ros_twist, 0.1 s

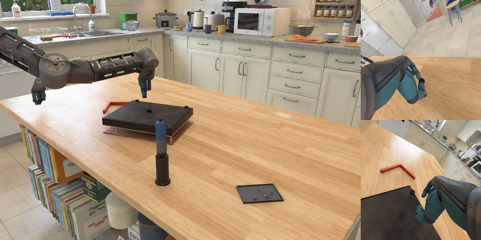R 643 -306 104, 2 3 -100, 37 93 4, 15, tips 18 26 106, 17 68 108, 7 43 74, -10 40 66. L 257 102 25, -1 -3 -100, 49 87 -3, 4, tips 18 -34 106, 18 -61 107, 6 -44 64, -10 -42 57. Base. Camera 74 -1481 521, 51 77 -38, 84 -55 -1

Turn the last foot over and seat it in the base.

right_twist: {linear: {x: 0.000, y: 0.000, z: 0.000}, angular: {x: 0.00, y: 0.00, z: 0.00}}
right_gripper: {position: 0.015}
right_thumb: {thumb_x: 0.000, thumb_y: 0.000, thumb_z: 0.000}
right_index: {index_x: 0.000, index_y: 0.000, index_z: 0.000}
right_middle: {middle_x: 0.000, middle_y: 0.000, middle_z: 0.000}
right_ring: {ring_x: 0.000, ring_y: 0.000, ring_z: 0.000}
left_twist: {linear: {x: 0.000, y: 0.000, z: 0.000}, angular: {x: 0.00, y: 0.00, z: 0.00}}
left_gripper: {position: 0.000}
left_thumb: {thumb_x: 0.000, thumb_y: 0.000, thumb_z: 0.000}
left_index: {index_x: 0.000, index_y: 0.000, index_z: 0.000}
left_middle: {middle_x: 0.000, middle_y: 0.000, middle_z: 0.000}
left_ring: {ring_x: 0.000, ring_y: 0.000, ring_z: 0.000}
cmd_vel: {linear: {x: 0.000, y: 0.000}, angular: {z: 0.00}}
